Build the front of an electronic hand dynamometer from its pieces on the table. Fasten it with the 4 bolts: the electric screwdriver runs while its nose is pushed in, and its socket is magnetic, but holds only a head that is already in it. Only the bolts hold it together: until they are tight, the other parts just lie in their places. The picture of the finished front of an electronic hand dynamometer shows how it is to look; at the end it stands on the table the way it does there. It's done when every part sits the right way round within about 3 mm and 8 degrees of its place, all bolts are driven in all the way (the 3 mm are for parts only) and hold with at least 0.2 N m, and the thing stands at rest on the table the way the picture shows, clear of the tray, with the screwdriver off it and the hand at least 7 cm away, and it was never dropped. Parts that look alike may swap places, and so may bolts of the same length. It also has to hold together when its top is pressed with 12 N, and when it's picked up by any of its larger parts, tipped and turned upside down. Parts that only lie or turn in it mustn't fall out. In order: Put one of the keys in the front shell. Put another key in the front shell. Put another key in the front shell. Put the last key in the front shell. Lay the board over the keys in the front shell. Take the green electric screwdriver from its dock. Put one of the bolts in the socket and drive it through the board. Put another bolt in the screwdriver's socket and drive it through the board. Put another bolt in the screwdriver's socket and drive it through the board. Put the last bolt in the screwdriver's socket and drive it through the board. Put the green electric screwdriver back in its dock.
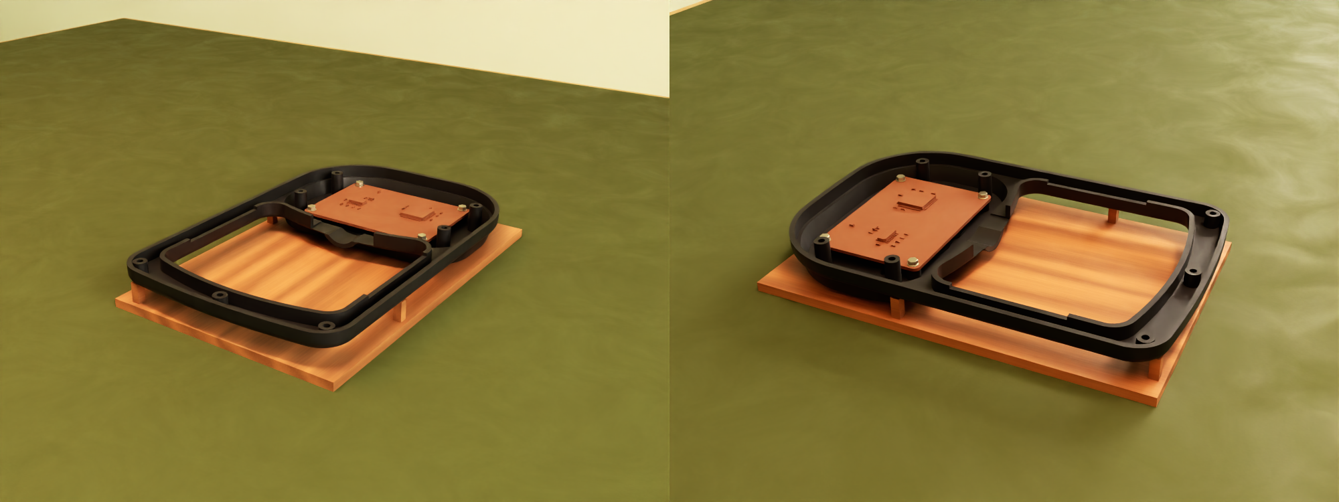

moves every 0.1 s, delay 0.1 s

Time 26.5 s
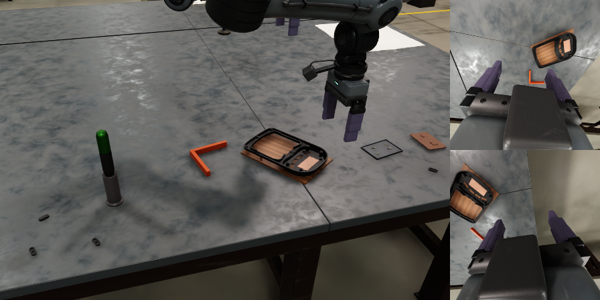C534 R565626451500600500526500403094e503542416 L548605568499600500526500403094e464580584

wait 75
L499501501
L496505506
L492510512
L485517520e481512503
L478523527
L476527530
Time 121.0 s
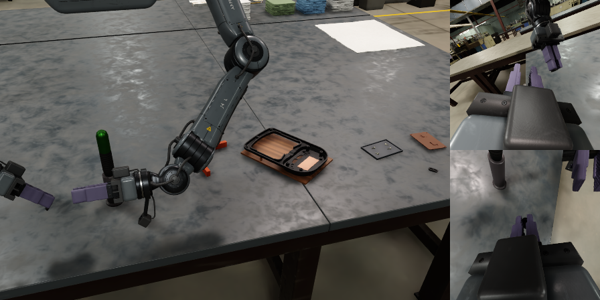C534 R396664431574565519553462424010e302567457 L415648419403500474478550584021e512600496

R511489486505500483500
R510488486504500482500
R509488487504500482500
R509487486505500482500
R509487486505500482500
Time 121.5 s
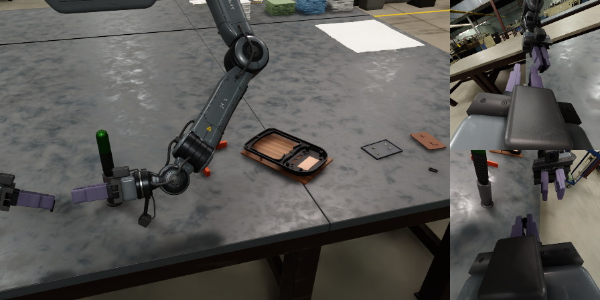C534 R401657424591535524539453421010e307575456 L415648419403500474478550584021e512600496

R510487486505500482500
R510488486505500483500
R513489488504500484500
R517490492504500487500
R518494498502500492500
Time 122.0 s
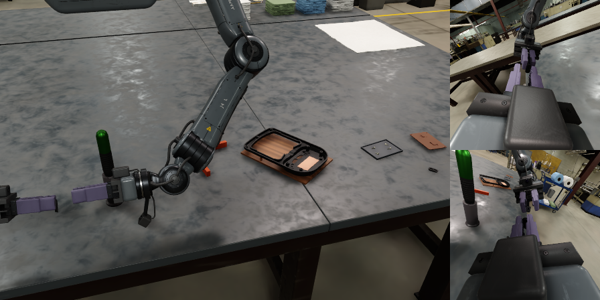C534 R407651417597504526524450417010e318586455 L415648419403500474478550584021e512600496

R516498501
R509500501500500499500
R503500500
hold
hold
hold
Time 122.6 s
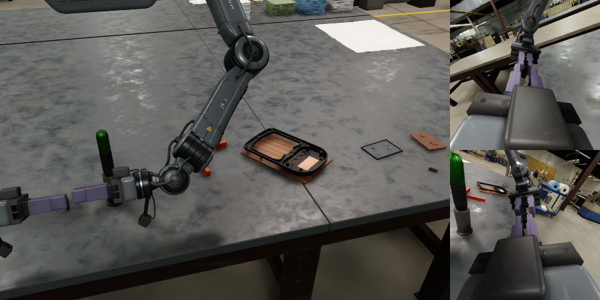C534 R412650417597501526523449417010e320587455 L415648419403500474478550584021e512600496

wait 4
L498500500
L494500500
L493500500
L494500500
L495500499
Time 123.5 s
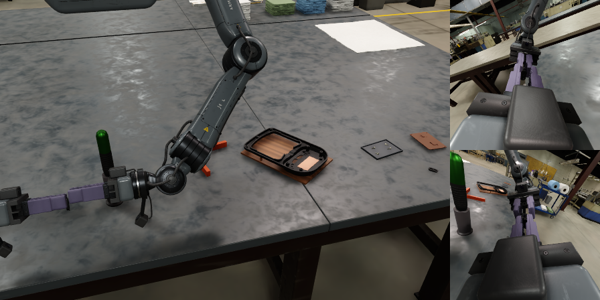C534 R412650417597501526523449417010e320587455 L412648419403500474478550584021e511600495

L496500499
L496500499
L497500499
L497500499
hold
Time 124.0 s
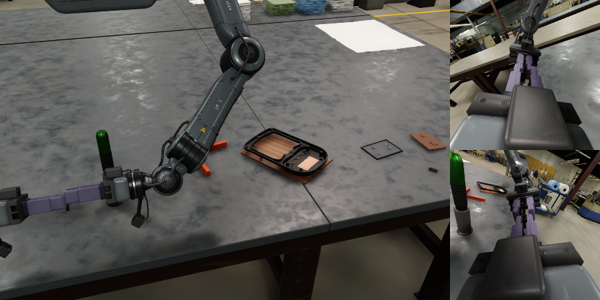C534 R412650417597501526522449417010e320587455 L411648418403500474478550584021e509601495

hold
L499500500500500500496
hold
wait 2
L499500500500500500496
hold
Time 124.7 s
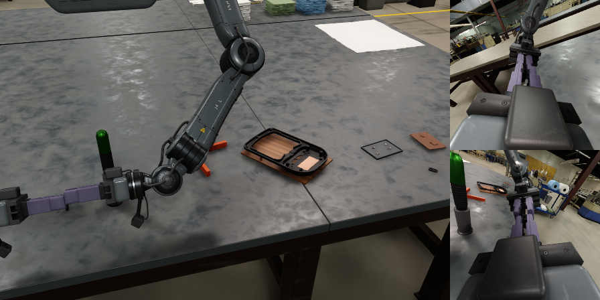C534 R412650417597501526523449417010e320587455 L411648418404500474477550584013e509601495

L498500500500500500497
hold
L498500500500500500497
L499500500500500500497
L499500500500500500497
hold
L498500500500500500497
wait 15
R502499501500500500512
hold
L499500500
hold
hold
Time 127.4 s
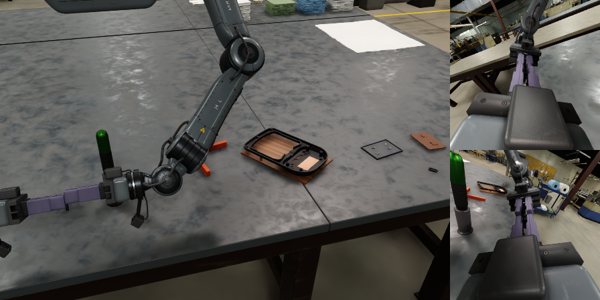C534 R412650417597501526523449417022e320587455 L411648418404500474477550584012e509601495

hold
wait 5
R497500499 L503500501
R490500497 L511500504500500499500
R481502495500500502500 L523503507502499497500
R474503494499500505500 L533505509504498496500
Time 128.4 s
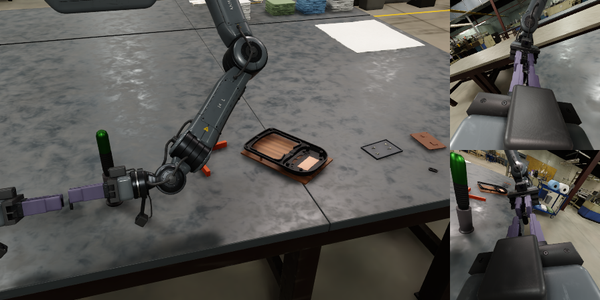C534 R407650416597502526523450417022e319586455 L416649420404503473478550584012e514600497

R475506496497500509500 L540508513507496493500
R480509500496500513500 L543510518510494490500e541485523
R486511505496500515500 L545512519512493489500
R489510506496500516500 L545513518513493488500
R489510505495500517500 L545513517513494488500
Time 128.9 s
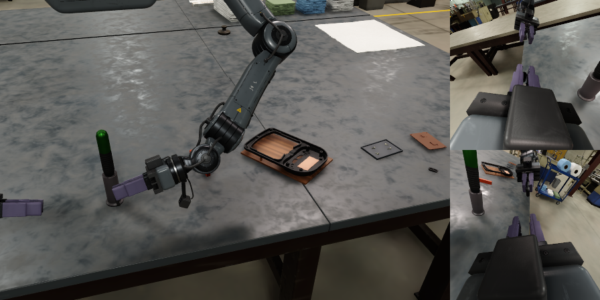C534 R397655417593526525535452420022e310576454 L440655428410526465476537590012e534592509

R489510504495500517500 L546513517512494488500
R490510505495500517500 L547513518512493488500
R489510506495500517500 L548512519512493488500
R488510506495500517500e493482497 L547513518512493488500
R488510505495499517500 L545514517512493488500
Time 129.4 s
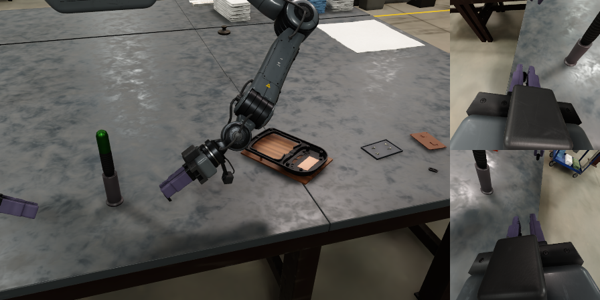C534 R391661420580557521550459424022e304566454 L466662438424554463471522593012e548581520

R488509504495500517500 L545514518513494488500
R488510505496500517500 L546513519513494488500e513481509
R488510505496500517500 L548513519513493488500
R488509504495500517500 L548512519512493488500
R487508503495500517500 L546512520512493488500
